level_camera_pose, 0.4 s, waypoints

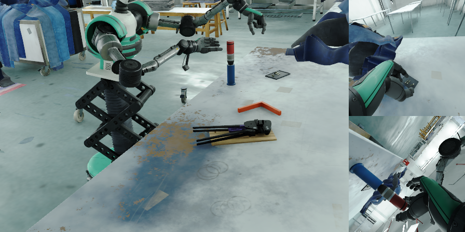R 179 521 1836, 100 9 2, -4 17 99, 85, tips 15 -3 124, 21 97 125, 4 97 125, -12 98 122, -28 98 106. L 392 473 1913, 3 90 -44, -100 1 -4, 19, tips 15 -23 124, 15 -71 126, 6 -43 74, -10 -40 66, -22 -39 60. Base. Camera 720, -4 43 90, 100 9 0
R545630709600509502496517599085t500500500i500500500m500500500r500500500l500500500 L598618728503590456400501496019t500500500i500500500m500500500r500500500l500500500 B500500500

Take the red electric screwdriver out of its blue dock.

R549642706600509502497517599084l500501500 Li500501499r500500499
